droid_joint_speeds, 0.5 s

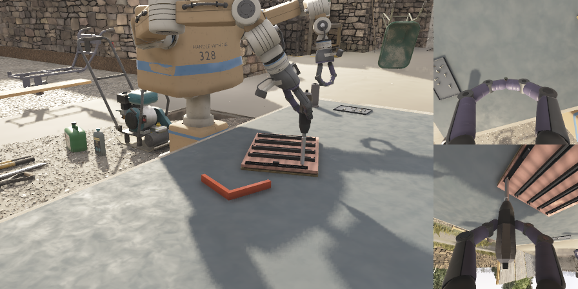R joints 107 37 -102 71 -56 22 -13, 574 -229 936, 32 46 -83, -83 56 0, 22, tips 0 -18 145, 0 20 145. L joints 124 54 -115 118 -74 7 -132, 400 331 902, 20 -5 -98, -26 -97 0, 0, tips 0 7 130, 0 -6 130. Torso joints 416. Base. Camera 1011 -1168 1196, -58 74 -33, 79 62 0

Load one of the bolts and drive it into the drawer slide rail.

[-0.01, 0.01, 0.01, 0.03, 0.01, -0.02, 0.01, 0.94, 0.000, 0.000, 0.000, 0.000, 0.000, 0.000, 0.00, 0.00, 0.00, 0.00, 0.00, 0.00, 0.00, 1.00, 0.000, 0.000, 0.000, 0.000, 0.000, 0.000, 0.000, 0.000, 0.000, 0.000]
